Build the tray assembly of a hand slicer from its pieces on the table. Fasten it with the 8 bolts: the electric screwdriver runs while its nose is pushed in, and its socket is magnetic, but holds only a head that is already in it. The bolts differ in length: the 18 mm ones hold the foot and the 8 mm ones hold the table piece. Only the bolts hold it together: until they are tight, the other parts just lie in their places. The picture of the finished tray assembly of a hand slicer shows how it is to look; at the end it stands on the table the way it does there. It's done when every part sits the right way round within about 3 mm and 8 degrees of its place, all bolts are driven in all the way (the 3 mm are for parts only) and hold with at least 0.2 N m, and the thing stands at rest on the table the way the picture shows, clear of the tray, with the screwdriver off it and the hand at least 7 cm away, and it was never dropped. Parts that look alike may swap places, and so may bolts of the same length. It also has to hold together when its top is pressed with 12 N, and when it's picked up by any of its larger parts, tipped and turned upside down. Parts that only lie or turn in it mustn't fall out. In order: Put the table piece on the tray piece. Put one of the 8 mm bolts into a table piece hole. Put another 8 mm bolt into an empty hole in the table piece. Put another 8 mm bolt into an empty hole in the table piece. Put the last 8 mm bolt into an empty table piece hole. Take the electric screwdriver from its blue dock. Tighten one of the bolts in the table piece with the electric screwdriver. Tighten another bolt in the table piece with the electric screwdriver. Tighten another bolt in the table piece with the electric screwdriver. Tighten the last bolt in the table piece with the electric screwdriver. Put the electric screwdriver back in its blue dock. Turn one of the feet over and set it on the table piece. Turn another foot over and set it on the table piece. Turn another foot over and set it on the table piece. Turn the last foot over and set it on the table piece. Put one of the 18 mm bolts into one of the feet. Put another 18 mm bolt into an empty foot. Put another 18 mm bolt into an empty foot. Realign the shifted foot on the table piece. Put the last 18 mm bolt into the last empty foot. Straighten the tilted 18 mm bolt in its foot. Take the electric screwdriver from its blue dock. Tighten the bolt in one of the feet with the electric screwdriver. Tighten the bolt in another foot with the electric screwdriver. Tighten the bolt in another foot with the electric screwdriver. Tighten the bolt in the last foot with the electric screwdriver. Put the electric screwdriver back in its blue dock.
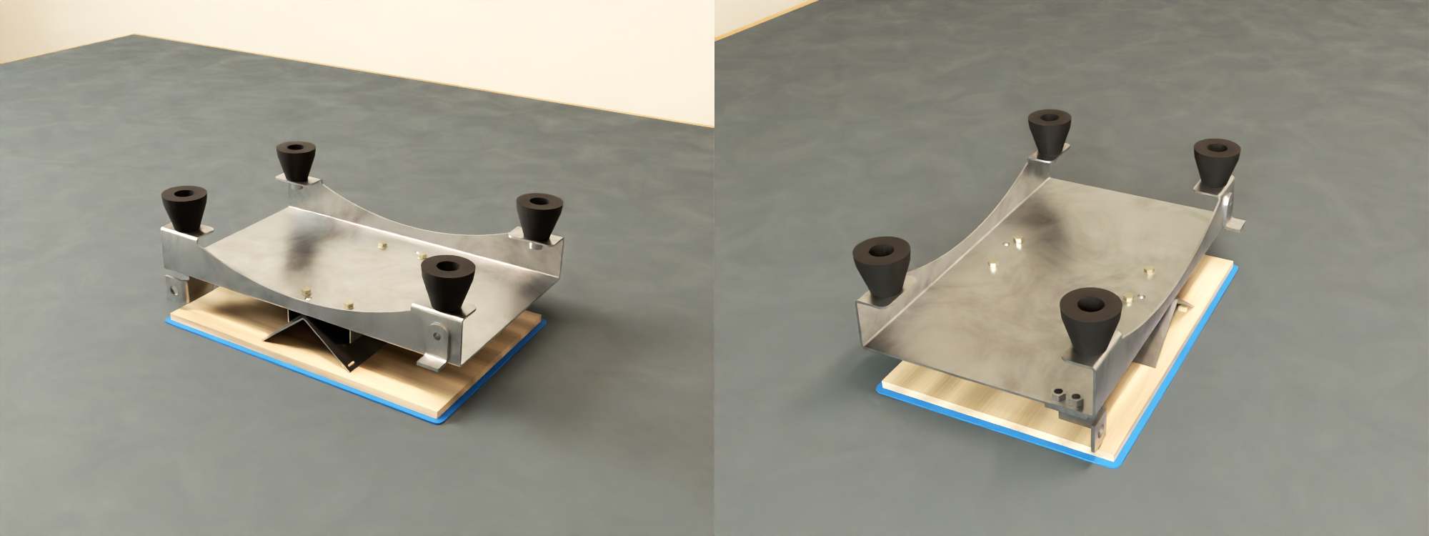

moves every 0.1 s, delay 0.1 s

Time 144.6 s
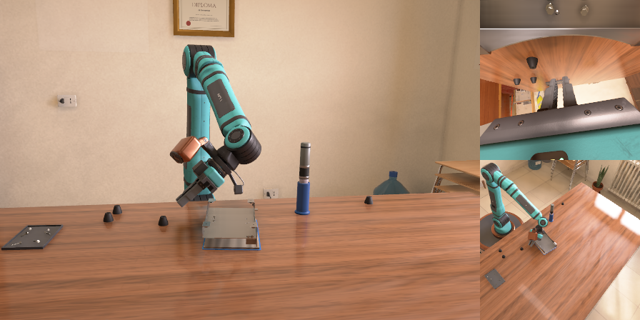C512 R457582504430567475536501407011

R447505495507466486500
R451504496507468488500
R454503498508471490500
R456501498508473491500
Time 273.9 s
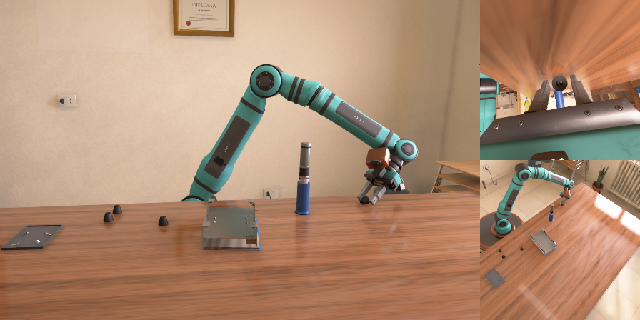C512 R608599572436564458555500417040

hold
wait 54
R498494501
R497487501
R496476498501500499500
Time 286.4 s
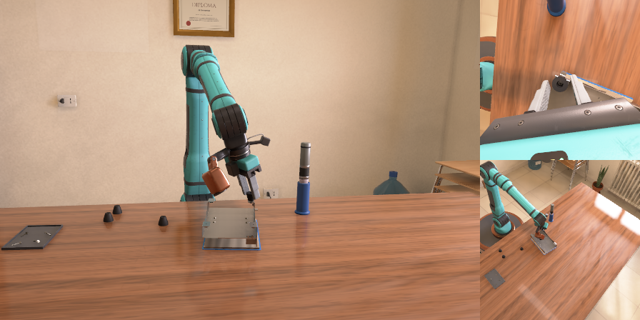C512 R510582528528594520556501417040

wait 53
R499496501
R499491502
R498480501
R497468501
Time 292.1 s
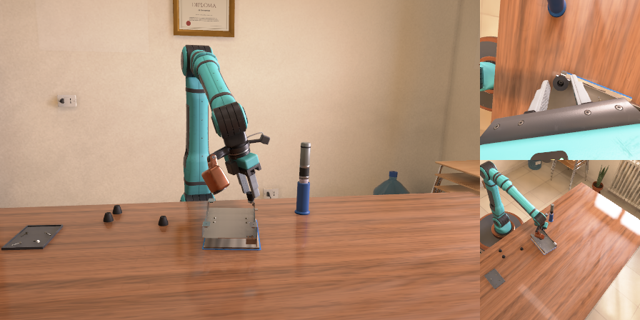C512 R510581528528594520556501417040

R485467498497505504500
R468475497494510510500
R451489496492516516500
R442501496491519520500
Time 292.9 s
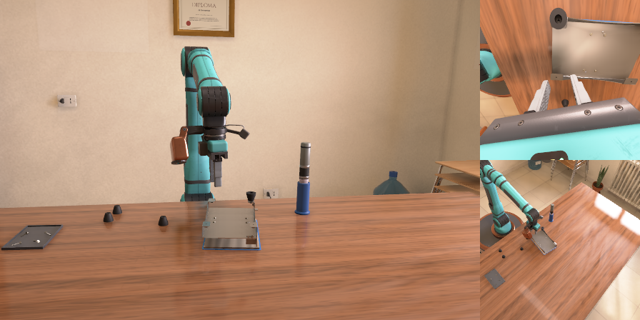C512 R484573525503600502529501404040

R429512499497521525500
R431511500498521525500
R432510502500521525500
R432509503502521525500
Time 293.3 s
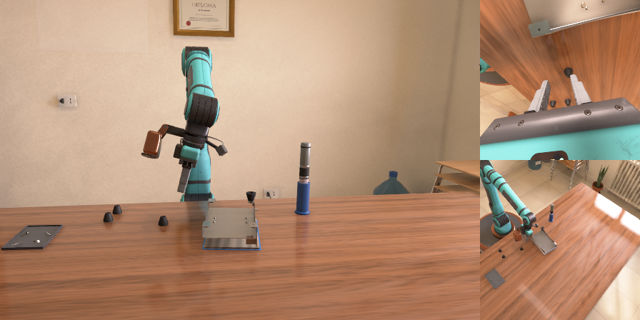C512 R456578523472596501500501400040

R432509503503521525500
R432510502505521525500
R432510503506521524500
R433509504508521524500
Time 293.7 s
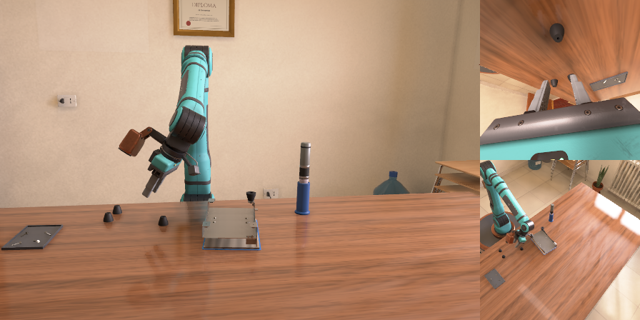C512 R436581524450586512478501403040

R437508505509520523500
R442507505510519521500
R454512504509516517500
R466519503508512513500
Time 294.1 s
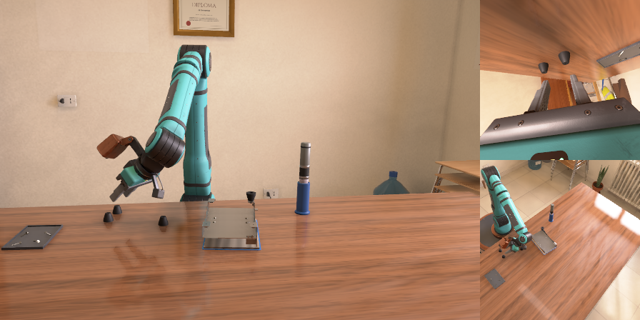C512 R413584524435568534454500411040

R481522502505507508500
R490519501
R497512501
hold
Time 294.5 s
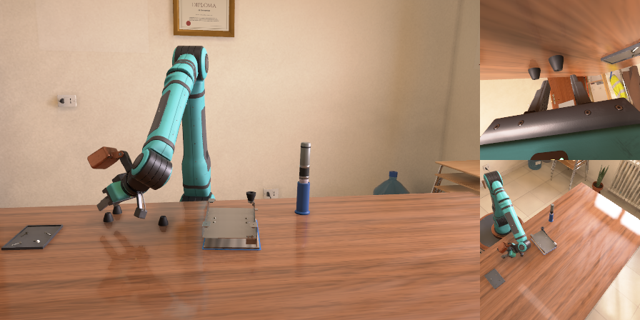C512 R404591524432557545444500417040

hold
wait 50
R500502501
R499506501
R499511500
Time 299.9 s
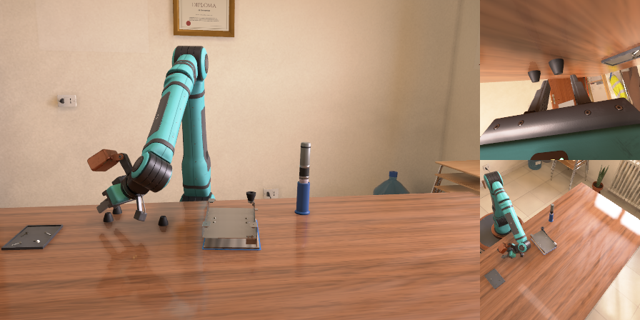C512 R404593524432557545445500417040

R500514500
R500513500
R500511501
R500507502
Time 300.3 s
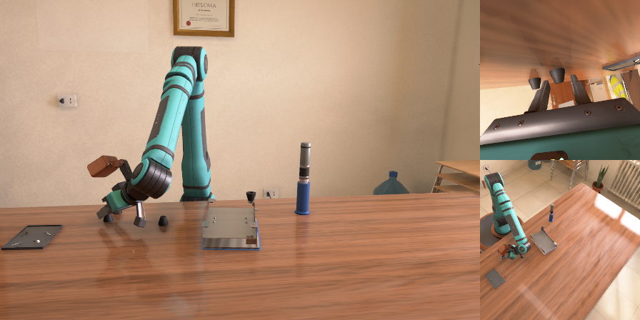C512 R404597524432557545445500417040

R499504502
R499502501
hold
R500500501
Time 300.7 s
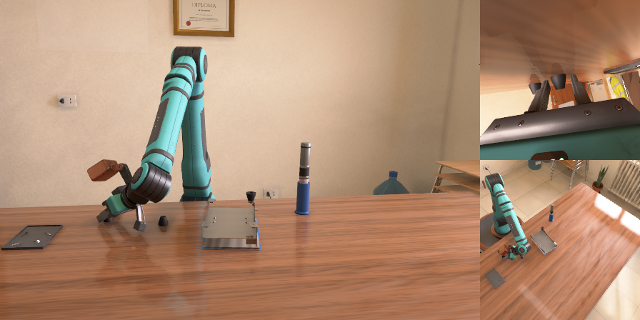C512 R404599524432557545445500417040

R500499501500500500460
hold
R500499501
hold
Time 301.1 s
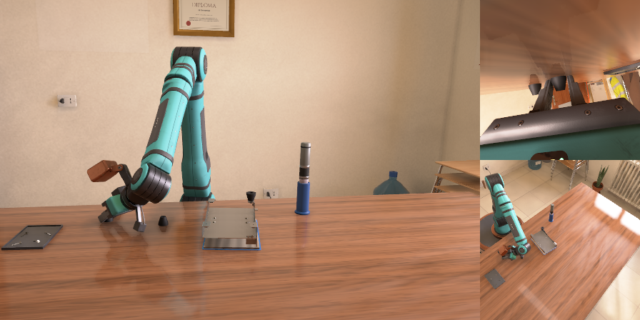C512 R403600524432557545445500417027

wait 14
R500496502499500498500
R499494502497500496500
R498493502492500489500
R497496502487500483500
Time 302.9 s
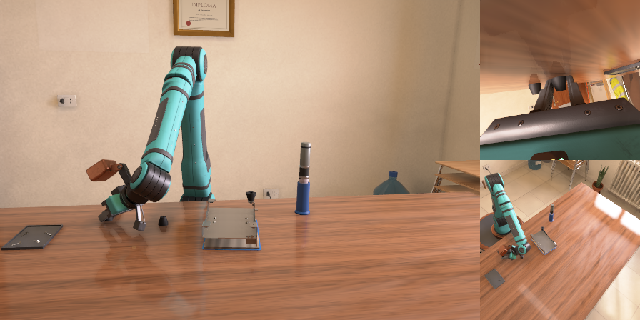C512 R403599524433559545445500417027

R497496502483500476500
R498497501480500471500
R499496501478500468500
R499497501477500467500
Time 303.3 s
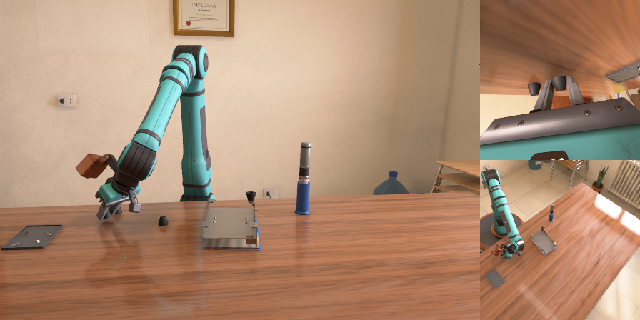C512 R402599525447577536445501417027

R499497502476500468500
R499499502476501468500
R499500502477501468500
R499501501478501469500
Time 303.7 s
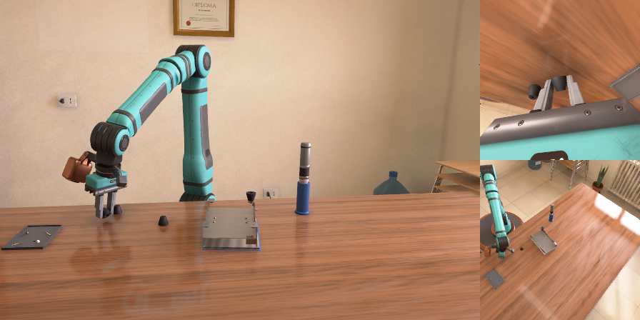C512 R402598525484598512445501417027

R499501501480500473500
R499501501484500478500
R500502501488500484500
R501502501492500488500
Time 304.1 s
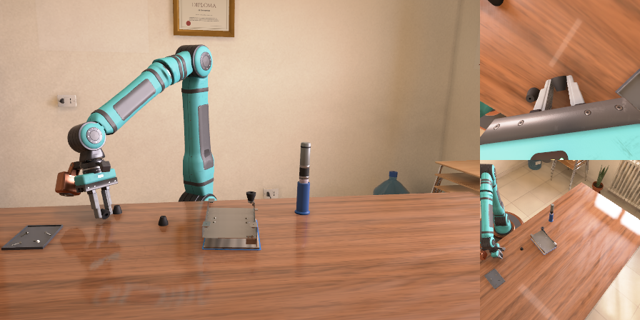C512 R402599525524596485445500417027

R501501501494500492500
R500499501496500494500
R500499501497500496500
hold
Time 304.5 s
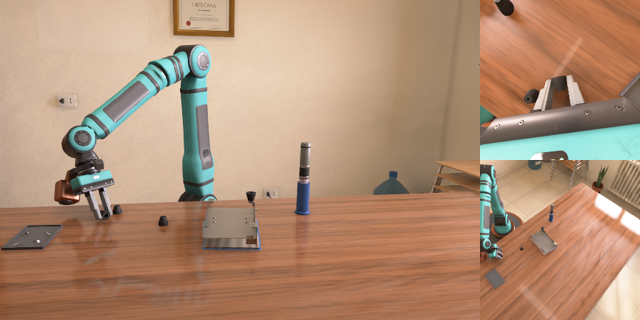C512 R402600525535591477445500417027

R500500501499500499500
hold
hold
R501499501500500500515
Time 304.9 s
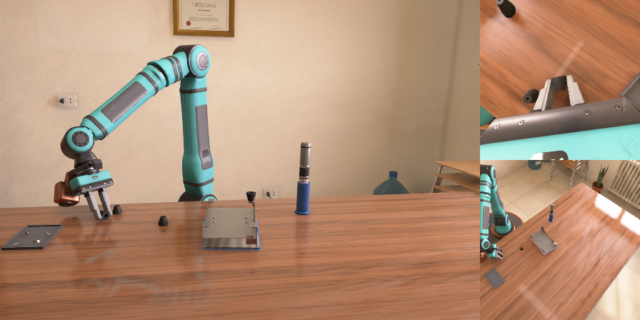C512 R402600525537589475445500417027

R501499501500500500513
hold
R500499501
hold
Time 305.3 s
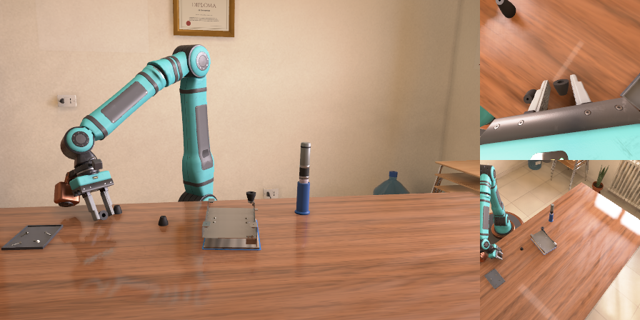C512 R402600525538589476445500417040

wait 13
R500498501501500501500
R500498501502501504500
R500497500506501509500
R500496500510502515500
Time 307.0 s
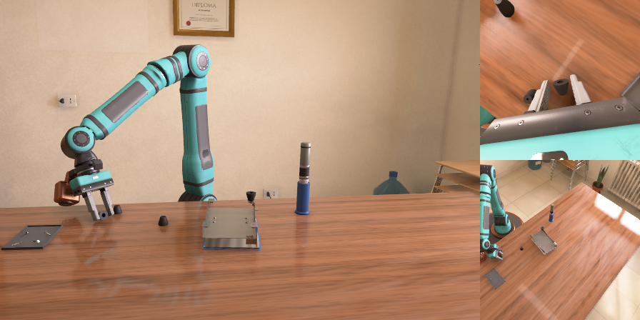C512 R402600525535591477444500417040

R500496500515502521500
R499496501519503526500
R499497501521502529500
R498498501522501530500
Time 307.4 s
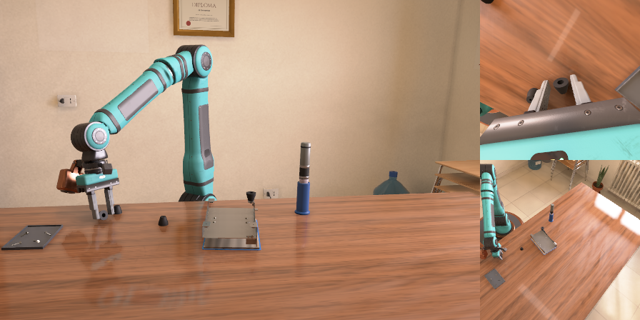C512 R402599525514599491442501418040

R498498502523500531500
R498498503523500531500
R498498503523500531500
R498499503523500530500
